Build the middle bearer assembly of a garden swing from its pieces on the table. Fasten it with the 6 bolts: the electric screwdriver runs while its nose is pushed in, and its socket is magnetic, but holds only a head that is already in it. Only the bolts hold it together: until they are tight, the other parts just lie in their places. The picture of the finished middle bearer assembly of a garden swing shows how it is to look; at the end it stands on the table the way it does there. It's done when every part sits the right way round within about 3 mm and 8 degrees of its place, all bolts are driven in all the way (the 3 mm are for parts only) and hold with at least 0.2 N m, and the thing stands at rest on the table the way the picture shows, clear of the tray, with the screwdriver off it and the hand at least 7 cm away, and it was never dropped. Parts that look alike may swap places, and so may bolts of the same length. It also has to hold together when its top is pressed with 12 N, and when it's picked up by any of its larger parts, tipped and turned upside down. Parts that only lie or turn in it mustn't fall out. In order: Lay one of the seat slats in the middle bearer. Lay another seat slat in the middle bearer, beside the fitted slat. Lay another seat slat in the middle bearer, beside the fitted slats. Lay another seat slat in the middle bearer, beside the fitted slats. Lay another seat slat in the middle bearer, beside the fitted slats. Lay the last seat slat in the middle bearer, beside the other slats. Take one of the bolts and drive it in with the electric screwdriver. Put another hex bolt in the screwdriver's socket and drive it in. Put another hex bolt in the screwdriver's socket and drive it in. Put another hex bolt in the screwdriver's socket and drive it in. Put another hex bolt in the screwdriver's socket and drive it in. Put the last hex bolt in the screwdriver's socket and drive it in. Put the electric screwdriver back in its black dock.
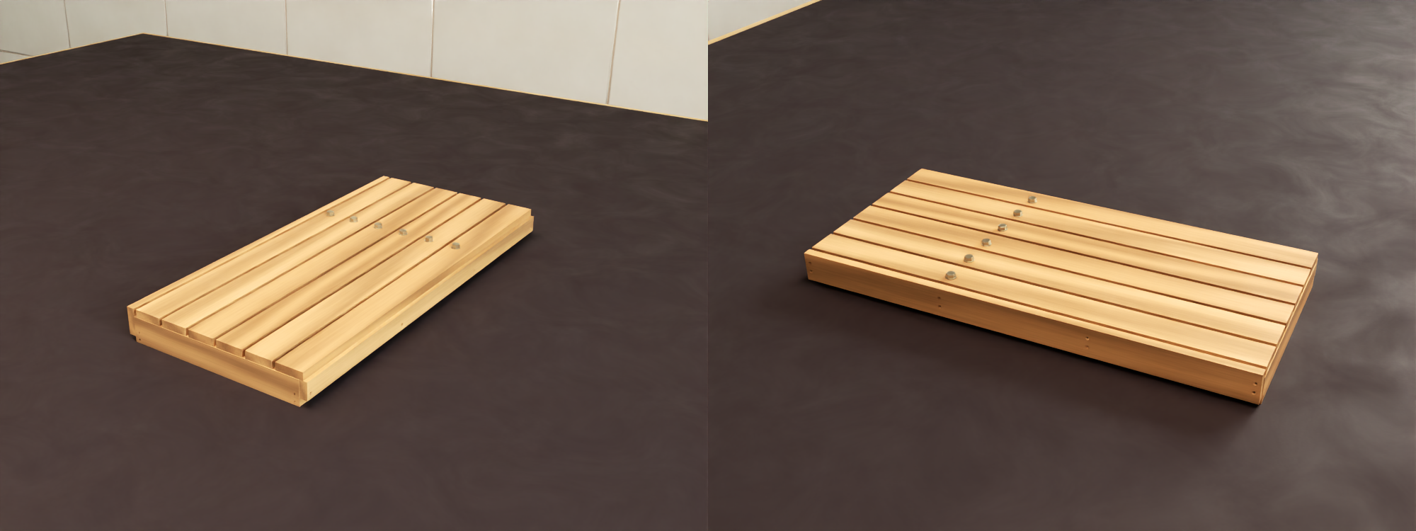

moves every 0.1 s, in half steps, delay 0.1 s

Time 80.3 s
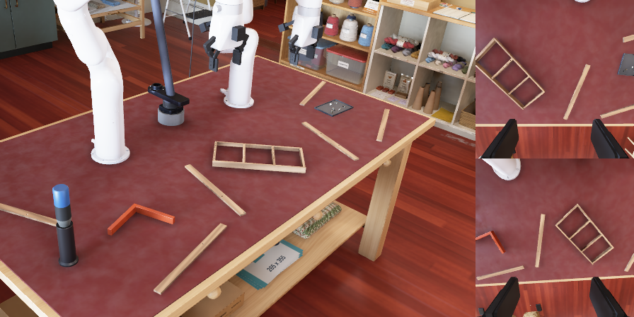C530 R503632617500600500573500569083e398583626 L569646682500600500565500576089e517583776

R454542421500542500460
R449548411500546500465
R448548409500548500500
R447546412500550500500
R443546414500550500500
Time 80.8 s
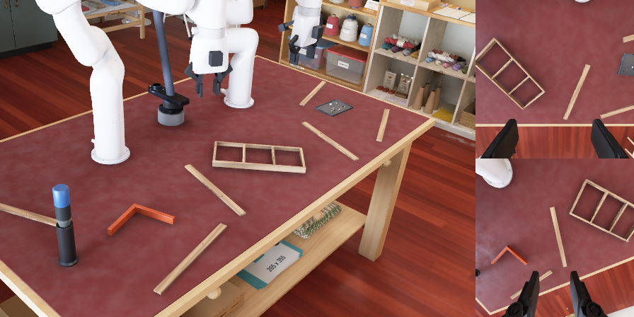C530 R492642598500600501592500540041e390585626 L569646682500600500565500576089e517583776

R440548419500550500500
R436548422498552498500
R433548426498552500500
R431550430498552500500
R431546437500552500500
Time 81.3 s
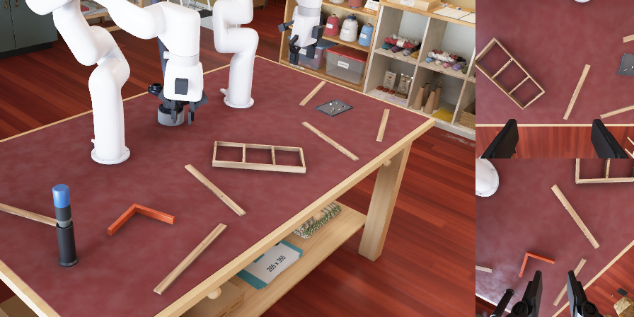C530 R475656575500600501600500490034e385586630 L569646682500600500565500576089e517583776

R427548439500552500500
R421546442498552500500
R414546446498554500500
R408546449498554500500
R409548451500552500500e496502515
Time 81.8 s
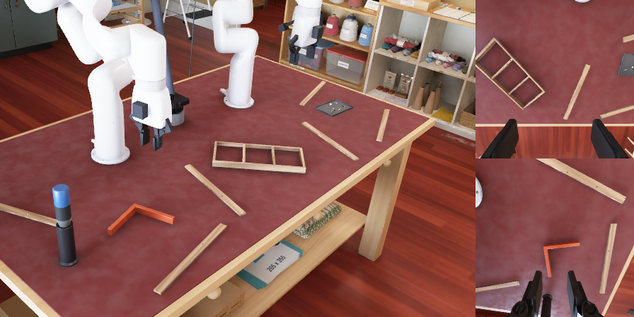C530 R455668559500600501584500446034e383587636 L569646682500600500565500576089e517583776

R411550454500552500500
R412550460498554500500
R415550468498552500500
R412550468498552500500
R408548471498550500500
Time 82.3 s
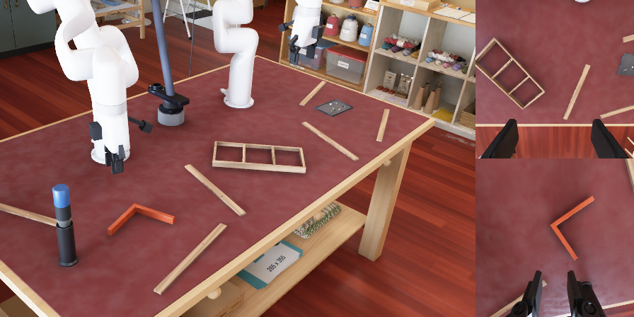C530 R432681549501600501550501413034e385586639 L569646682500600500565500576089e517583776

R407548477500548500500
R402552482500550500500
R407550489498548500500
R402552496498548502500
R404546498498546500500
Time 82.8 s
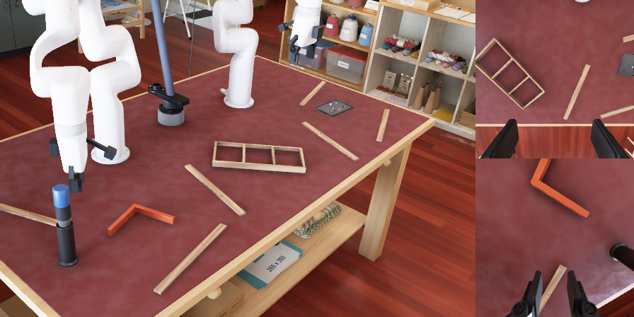C530 R408693544501600501508501400034e391584637 L569645682500600500565500576089e517583776

R406550498500546500500
R410558497500544500500
R427560498500536500500
R441552498498526500500
R463542494496514503500e599510423
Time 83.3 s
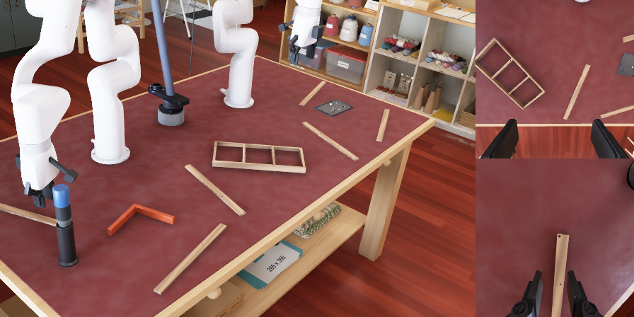C530 R386707543502600501471502404034e404582625 L569645682500600500565500576089e517583776

R485534492
R495522497
hold
R500502500
R504500501500500500500
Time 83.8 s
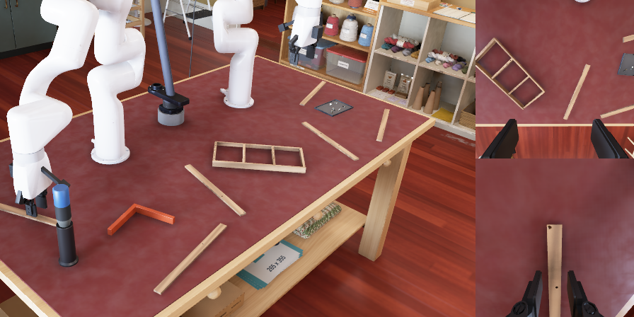C530 R382713543500600500467500405034e419584613 L569646682500600500565500576089e517583776

hold
hold
hold
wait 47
R500504498
R500514498
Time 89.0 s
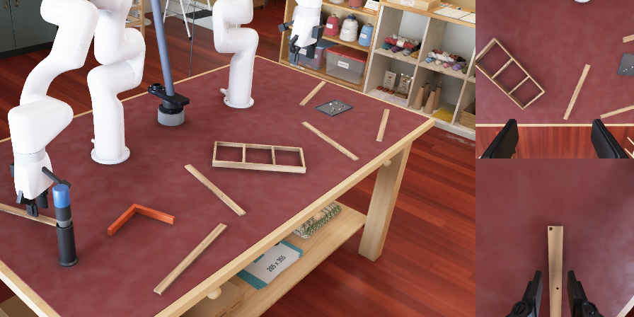C530 R383713543500600500467500405034e419584613 L569646682500600500565500576089e517583776

R499522496
R500524498
R500520498
hold
hold
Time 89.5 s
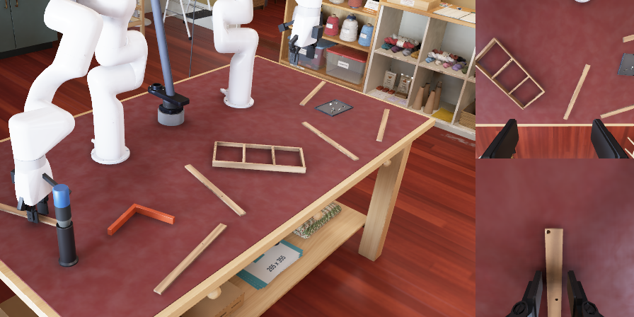C530 R383718542500600500467500405034e422586607 L569645682500600500565500576089e517583776

hold
R500500500500500502482
hold
hold
hold
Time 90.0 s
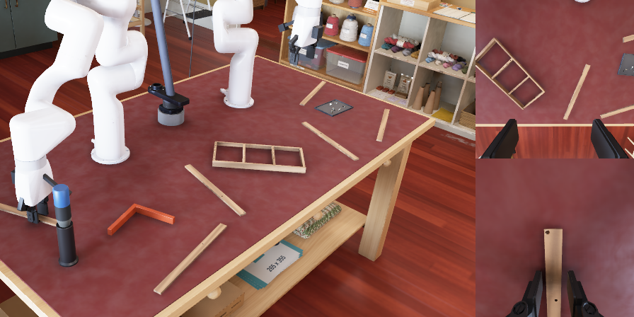C530 R383718542499600500467500405031e422587607 L569646682500600500565500576089e517583776

hold
hold
hold
R500500500500500500495
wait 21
R500498500 L500500498500498500500
R500486500 L499502492500488500500
R506470499500500498500 L497506484502474500500
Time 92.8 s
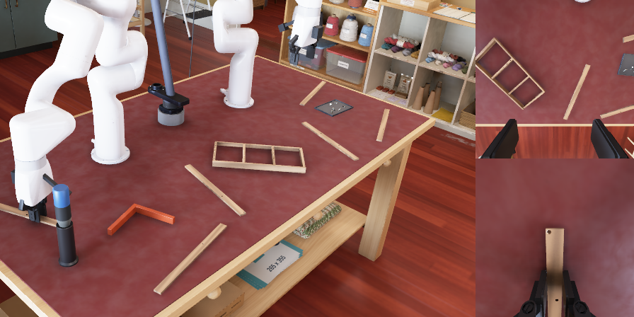C530 R382718542499600500467500405020e422587607 L569646682500600500565500576089e517583776

R520450499501500496500 L495514472504454501500
R541438501505500491500 L493518461507440503460
R565436501508500485500 L490522455509426505460
R585444500511500480500 L490520453511424506460
R599452496512500478500 L491520457514428512500
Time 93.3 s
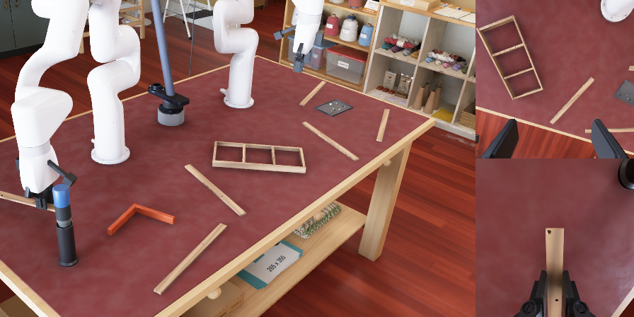C530 R390706542506600502467503406020e407582623 L567649674498600504527497596089e519581766

R604456493514500475500 L491520459517436517500
R607460496514500475500e493502497 L492516463518442523500
R606460500512500476500 L490516467517450528460
R605460511512500474500 L493512473515456530460
R611460520512500474500 L494510477513460530467
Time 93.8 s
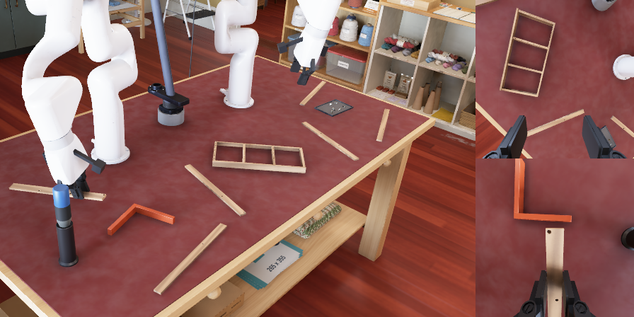C530 R416695542525596512469520407020e400582626 L565654664477597513474482595067e527582748

R607462523514500473500 L494508479512464533500
R605462523513500471500 L496508478510466535500
R599458522511500472500 L497508482508468535500
R599454522511502472500 L493506483506472536500
R604456525512502474500 L497504484502472536500
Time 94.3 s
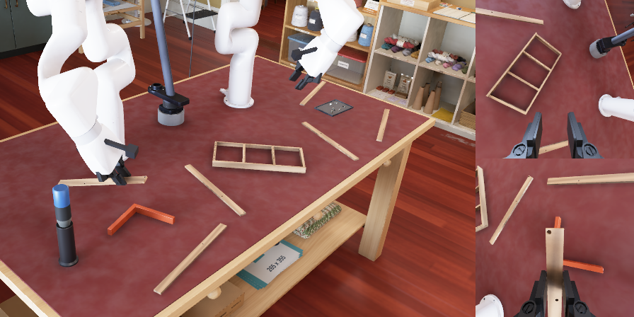C530 R442686547546586522475536410020e396583627 L563656659448585510454462580034e535586736

R604460529514502473500 L497504484502474536500
R601462536514500473500 L497502484500476536500
R596462541511500472500 L495502485498478537500
R595460547511502472500 L498502486498478537500
R588460550512502474500 L496502488496480537500
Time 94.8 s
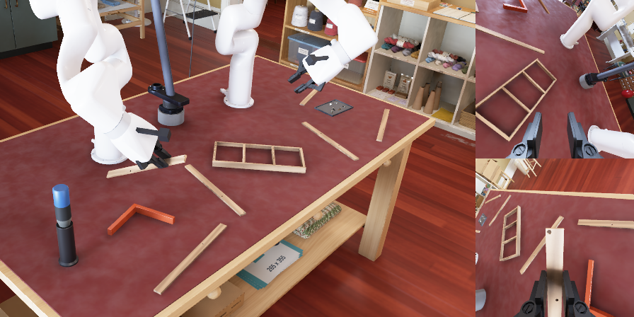C530 R469675556564570531485551415020e394584625 L562657654423564497452445568034e542590731

R587458558512502474500 L496502488494480537500
R586460565511502472500 L496504487494480537500
R584460567512502474500e464514492 L493502485494480536500
R587458571512500474500 L491506485492480536500
R581458570512502474500 L487502484490480534500
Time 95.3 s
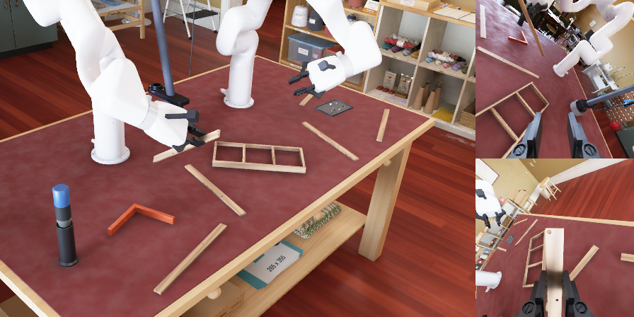C530 R491665571579550537497562422020e386586625 L561657651409536480459434563034e548593729

R572458569512502474500 L481500481490482534500
R567456572510502474500 L469498475488482535500
R563456575510502474500 L460500470489482530500
R562460579510502476500 L448500468491486522500
R562464581510502476500e496510464 L442496469494492513500
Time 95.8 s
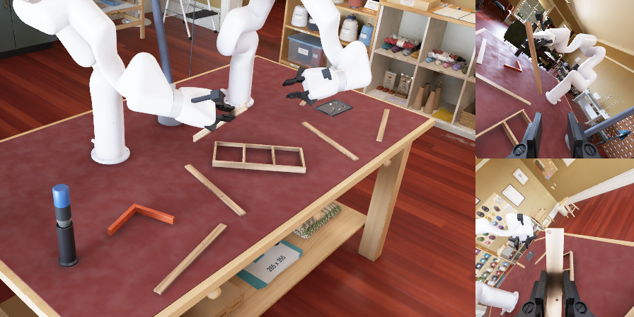C530 R510653589587527540512569428020e381590620 L555657645408506462469430564034e550594728

R563468585510502476500 L452496478
R565472584510502478500 L465500488
R570474581509502480500 L483500495
R575474575507500483500
R568480557504502489500
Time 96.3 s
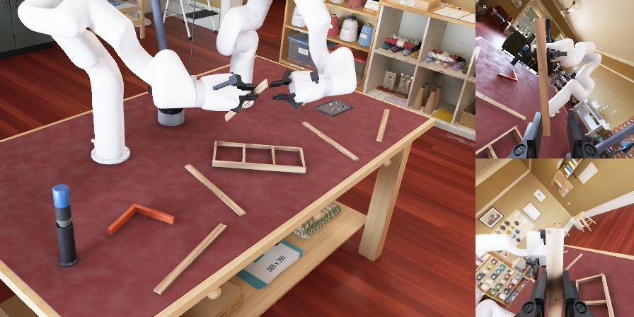C530 R526645610591506541525572435020e386589613 L544657640409500459471429565034e547593729

R557490539501502494500e560482506
R542496523
R528500511500500498500
R513500506
R504500501
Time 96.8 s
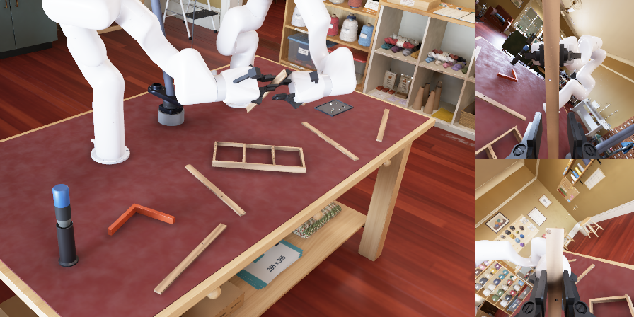C530 R539642620591500541529571436020e400585615 L544657640409500459471430565034e547593729

hold
hold
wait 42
L495500497
L490504491502502500500
L484506489
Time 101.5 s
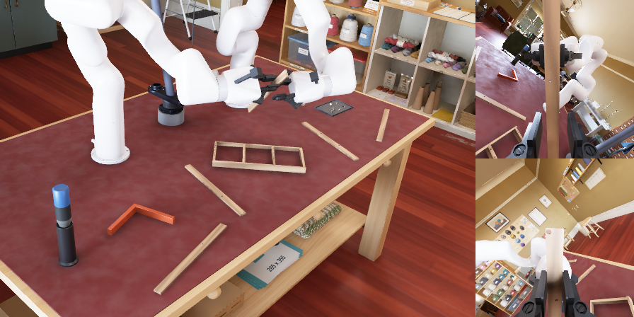C530 R540642620591500541529571436020e401584615 L544657640409500459471430565034e547593729

L482506487
L482502487500500498500
L482502491
L491500495
L498500498
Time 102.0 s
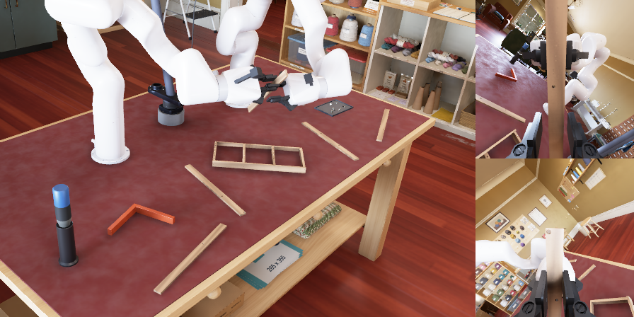C530 R540642620591500541529571436020e401584615 L540658637408501460471429565034e546593728

hold
hold
L500500500500500500482
hold
hold
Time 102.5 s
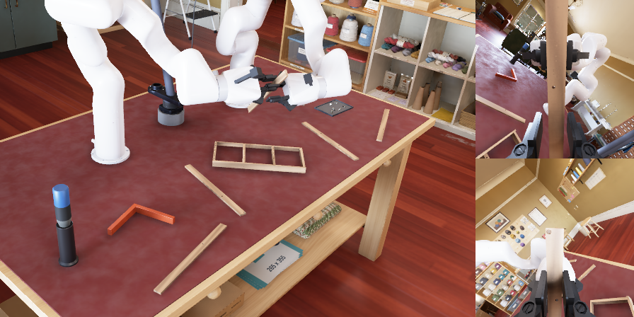C530 R540642620591500541529571436020e401584615 L539658636408501460471429565033e546593728

hold
hold
hold
L500500500500500500495
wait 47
R500500500502500500514
hold
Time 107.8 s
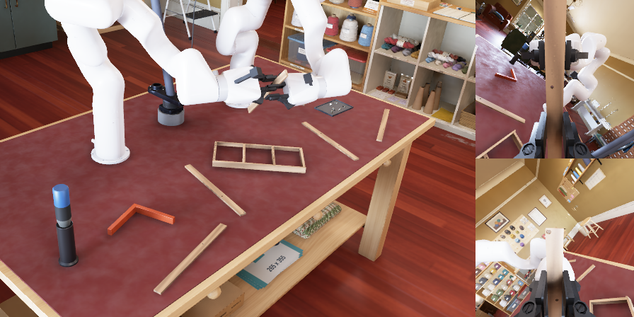C530 R540642620591500541529571435020e401584615 L539657637408501460471430565020e546592728

hold
R500500500 L500500500
hold
hold
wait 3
R493500495
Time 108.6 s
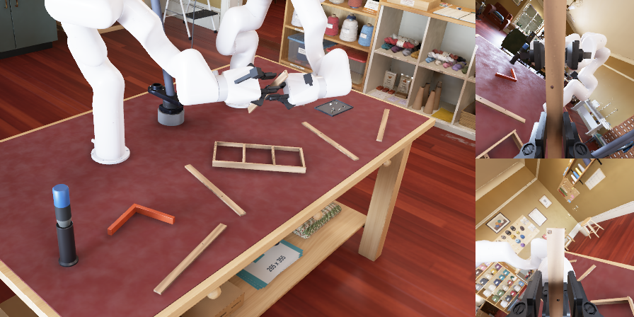C530 R540642620591499541529571436034e401584615 L539658637408501460471430565020e546593728

R480500491
R460500480
R441498473
R433502463497502507500
R436510456494504515500e416534498
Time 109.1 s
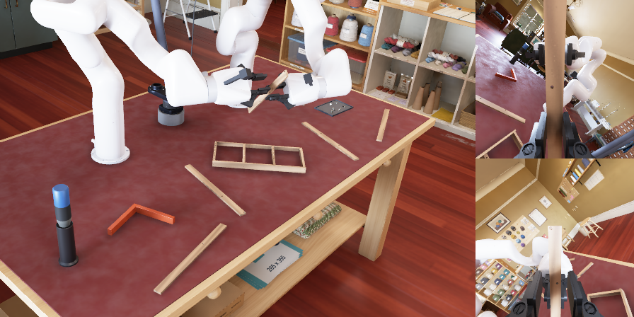C530 R533642617592499540529571436034e392587613 L539658637408501460471430565020e546593728

R460518456490508524500
R489522457489510530500
R508522462488512535500
R514524461488514535500
R514530465488514537500 L507500503
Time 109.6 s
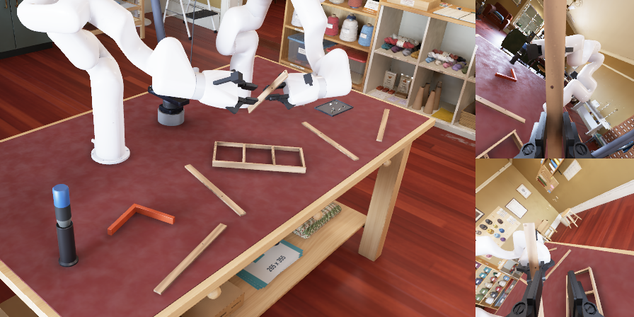C530 R525647605592524532507570428034e382590615 L539658637408501460471430565020e546593728

R512532465490514536500 L518502509502502498500
R507534470490514534500 L523504514503506491500
R503536469490516534500 L515508518505512483500
R500540474492514536500 L499510516508516476500
R496542474494514537500 L487510516507520470500
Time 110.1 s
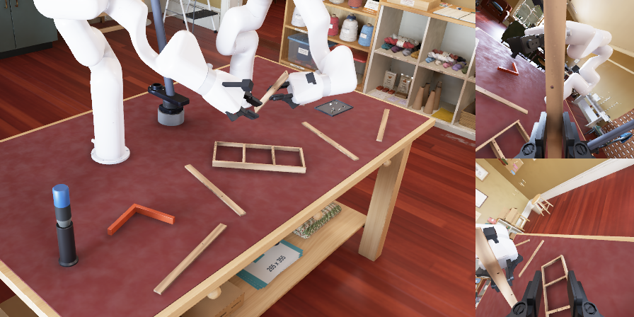C530 R527656597582554517477560423034e391585622 L543659640407509465469430564020e546593728

R492548475494514537500 L480510515507522468500
R488550476494514537500 L478510514507522466500
R484554476496514537500 L480512512505520467500
R480554477496514537500 L477512508502522465500
R478560479498514537500 L483516507502522465500
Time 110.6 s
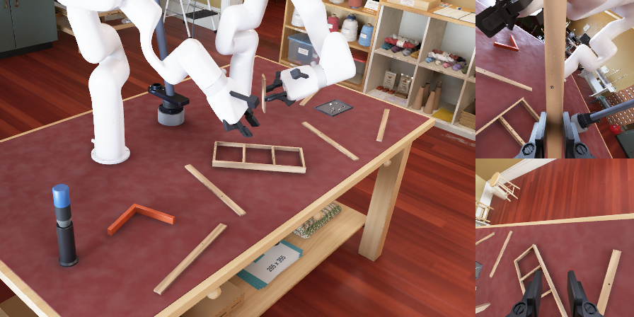C530 R524668591561579506450544425034e402582631 L538662643408537483462436567020e541590730

R476562480498514537500 L481518505500522465500
R475566482498514537500 L484522503498522464500
R471564487500514536500 L486522500496522464500
R465570488502514538500 L488524500496522462500
R463572488502514538500 L492526499494522464500
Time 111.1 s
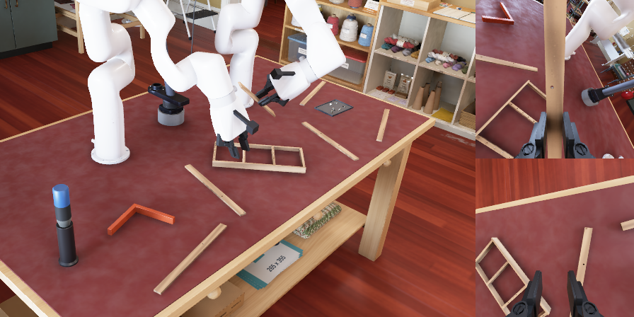C530 R517685586533594499430524432034e414581631 L534667644422563499458449575020e536588731

R460580489502514538500 L489530498492524463500
R460586491504514538500 L491534495490524463500
R464582492503510530500 L495536493488524464500
R475570494503506520500 L498540490486522464500
R485554496502504510500 L502542486484522464500
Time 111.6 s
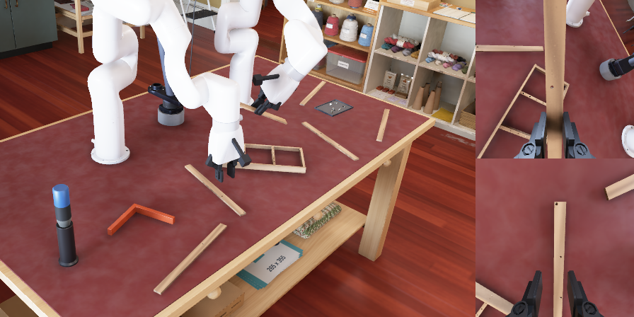C530 R509703584505600499420504441034e429583626 L532674643444582507462466586020e531587732

R493540497 L499548484482524465500
R498524500 L503552481480524465500
L506554477478524465500
L510554476476524466500
L510556474474524466500
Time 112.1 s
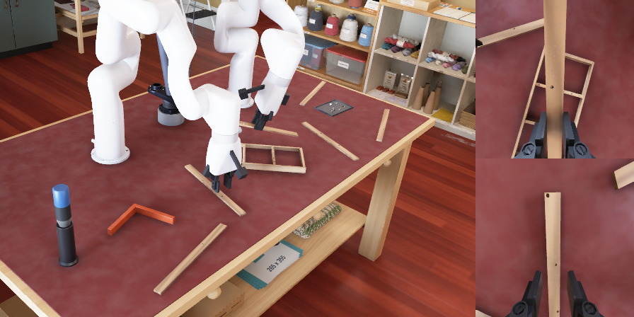C530 R507712583501600500418501442034e436585623 L534688638475597501476493597020e527586733

L511562472472524468500
L515566469471524470500
L512572474474522476500e491512471
L507568481479516483500
L502558488486508490500
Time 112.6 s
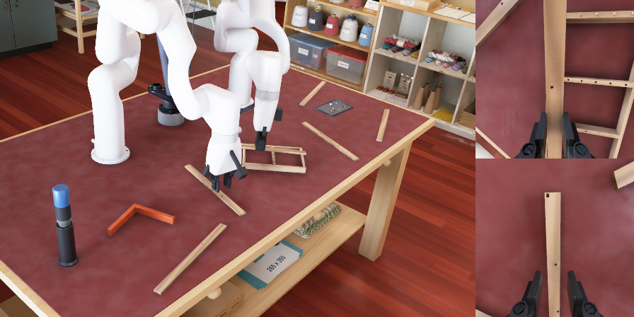C530 R507712583501600500419501442034e436585623 L537702631496598483497517599020e525587729

L503546495493502495500
L502524498
L502510500
L502502500500500500500
hold
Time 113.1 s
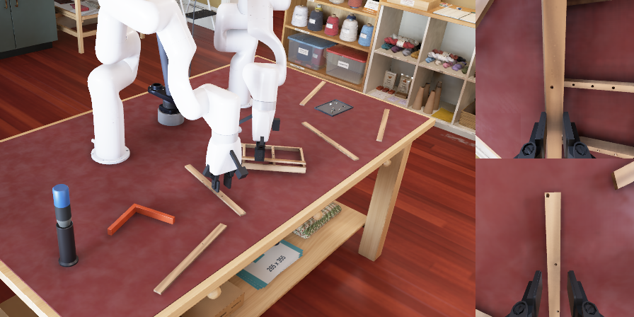C530 R507712583501600500419501442034e436585623 L537711629500597477501523597020e525590723

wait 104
R500504500 L500504502
R500512502500500502500 L503510504498500498500
R502520502500498502500 L503516504
R504526499 L503514504
R504526497 L500510502
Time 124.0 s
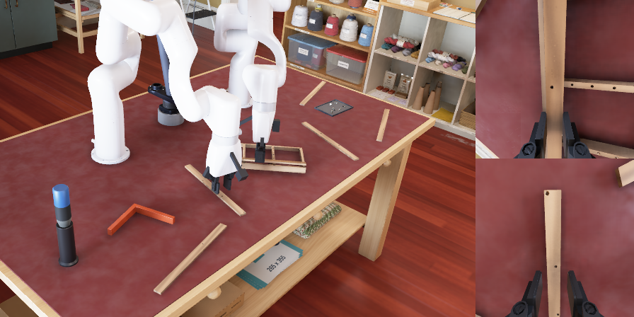C530 R507714583500600500419500442034e437586622 L537713629500597476502524597020e525591722

R500522500
R502514500 L500502500500500500515
L500502500500500500510
hold
hold
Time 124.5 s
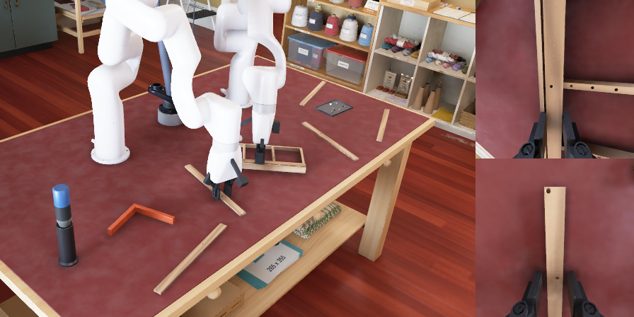C530 R507719583500600500419500441034e441588621 L537714630500597476502524597025e526591722

R500500500500500500482
hold
hold
hold
hold
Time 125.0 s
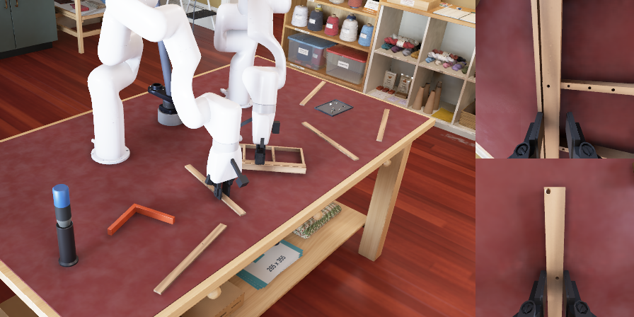C530 R507719583500600500419500441020e441588621 L537714630500597476502524597030e526591722

hold
R500500500500500500495
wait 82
L498496500500500500476
L496488501502500500500
L484484499506500501500
L467492497512500500500
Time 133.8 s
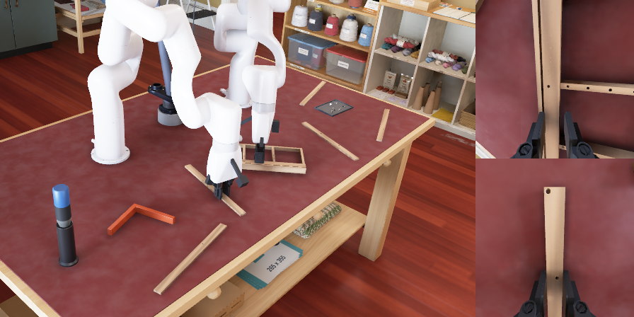C530 R507719583500600500419500441020e441588621 L537713630500597477502523597021e525591722

L453500498518500499500
L449500496518500499500
L451498496518500501500
L447498499518500501500
L449500500518500501500
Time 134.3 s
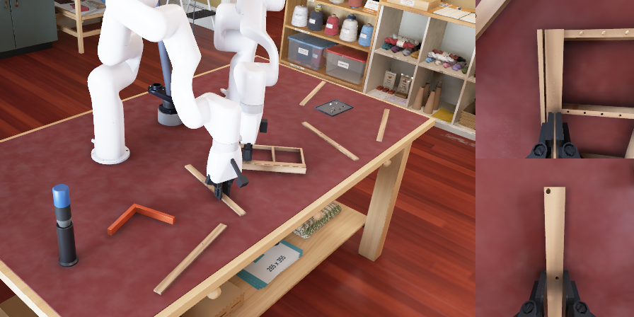C530 R507719583500600500419500441020e441588621 L525712629500600491501509600002e522592720

L461500498514500500500
L475502496510500500500
L485508496
L497508496
L502510500
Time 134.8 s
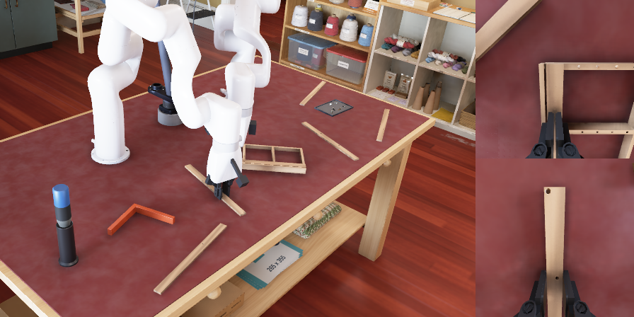C530 R507719583500600500419500441020e441588621 L518713628500600500501500600002e520594717

L502508502
L503508504
hold
L503508506500500500500
hold
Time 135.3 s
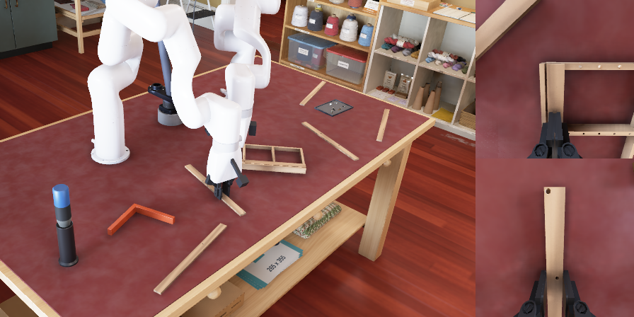C530 R507719583500600500419500441020e441588621 L518713628500600500501500600000e520594716

L503508508
hold
L501508508
L501508508
hold
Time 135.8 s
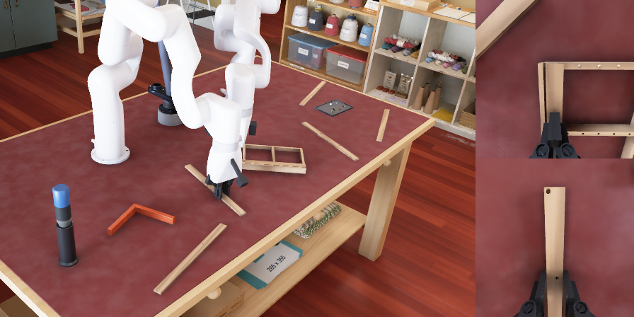C530 R507719583500600500419500441020e441588621 L518713628500600499502501600000e520594717

L501504506502500500503
L501500506
L501494506
L500488502
L500486498
